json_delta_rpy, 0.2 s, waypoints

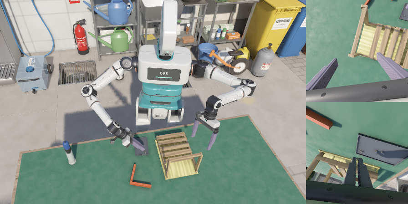R 413 -106 59, 4 71 -71, -97 -15 -21, 6. L 489 234 280, 29 -12 -95, -77 -62 -16, 116. Base. Camera 1306 -53 1395, -71 0 -71, -5 100 4

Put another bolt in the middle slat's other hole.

{"right": {"position": {"x": 0.7, "y": 12.5, "z": 7.0}, "rotation": {"roll": -3.2, "pitch": -11.6, "yaw": 13.9}, "grip": 0.00}, "left": {"position": {"x": 0.0, "y": 0.1, "z": 0.0}}, "base": {"forward": -0.1, "left": 0.0, "turn_left": 0.0}}
